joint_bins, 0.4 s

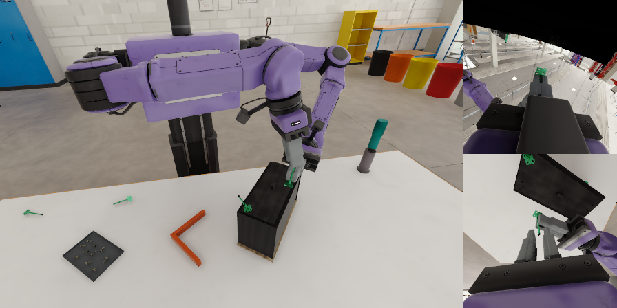R joints 95 -2 92 75 -63 -94 26, 493 157 1048, 15 22 -96, -97 20 -10, 18. L joints 75 77 65 121 83 -39 7, 492 161 997, 67 -74 5, 74 67 -8, 4. Torso joints 785. Base. Camera 824 -102 1334, -79 25 -56, 33 94 -4

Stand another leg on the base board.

121 124 130 123 121 125 129 48 127 128 129 128 128 128 127 0 128 128 128 128
